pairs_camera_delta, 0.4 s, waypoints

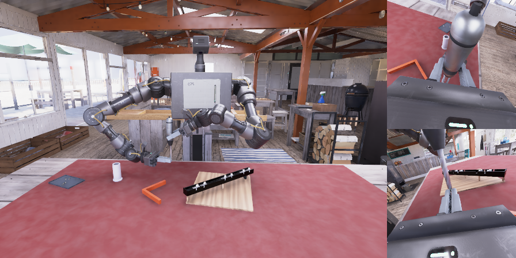R -131 168 1141, 97 9 -22, -23 23 -94, 3. L -124 39 1107, -88 47 10, -2 -24 97, 35. Base. Camera 527, 0 -97 -24

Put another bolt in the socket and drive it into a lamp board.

R: position x=+0 y=-5 z=-1 rotation rx=-0.4 ry=+0.4 rz=-2.3 grip=+15 | L: position x=+0 y=+1 z=+1 rotation rx=+0.0 ry=-0.1 rz=+0.0 grip=-35 | base forward=+0 left=+0 turn_left=+0.0
